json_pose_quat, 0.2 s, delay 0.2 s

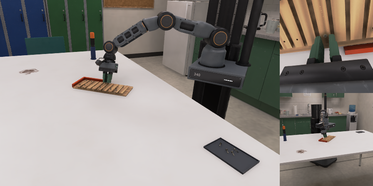R 448 -495 30, 33 8 -94, 23 -97 0, 15. Base. Camera 1357 215 469, -80 -43 -41, -49 87 3
{"arm": {"position": [0.448, -0.495, 0.030], "rotation": [0.019, -0.979, -0.114, -0.168], "gripper": 0.015}, "base": [0.000, 0.000, 0.000]}

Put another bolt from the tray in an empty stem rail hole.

{"arm": {"position": [0.448, -0.494, 0.030], "gripper": 0.021}}
